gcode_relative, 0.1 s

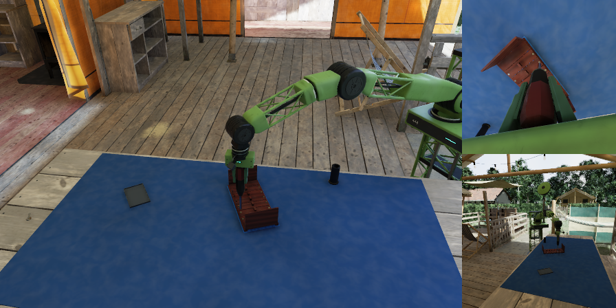R 1176 -22 188, 2 2 -100, 83 -56 0, 34. Base. Camera 1643 1026 1097, -32 -77 -56, -92 40 -3

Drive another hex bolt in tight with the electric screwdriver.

G91 G1 X0.5 Y1.0 Z-0.6 A0.0 B0.0 C0.0 S1.3
